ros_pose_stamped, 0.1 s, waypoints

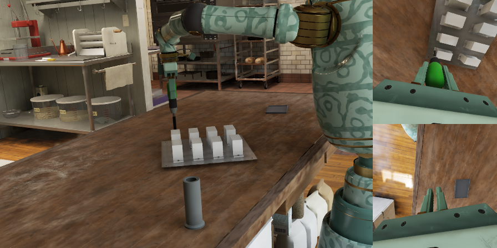R 442 -330 271, 0 0 -100, 71 70 0, 9. L 613 313 196, 0 -1 -100, -81 58 0, 34. Base. Camera -632 1230 476, 76 -60 -25, -63 -78 -7
right_pose: {position: {x: 0.4415, y: -0.3301, z: 0.2710}, orientation: {x: 0.387, y: 0.922, z: -0.002, w: 0.000}}
right_gripper: {position: 0.0092}
left_pose: {position: {x: 0.6126, y: 0.3130, z: 0.1959}, orientation: {x: 0.458, y: -0.889, z: 0.003, w: 0.004}}
left_gripper: {position: 0.0340}
base: {forward: 0.0000, left: 0.0000, turn_left: 0.000}

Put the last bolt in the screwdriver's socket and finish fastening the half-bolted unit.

right_pose: {position: {x: 0.4412, y: -0.3300, z: 0.2707}, orientation: {x: 0.389, y: 0.921, z: 0.002, w: 0.001}}
right_gripper: {position: 0.0096}
left_pose: {position: {x: 0.6119, y: 0.3138, z: 0.1945}, orientation: {x: 0.458, y: -0.889, z: 0.003, w: 0.005}}
left_gripper: {position: 0.0009}
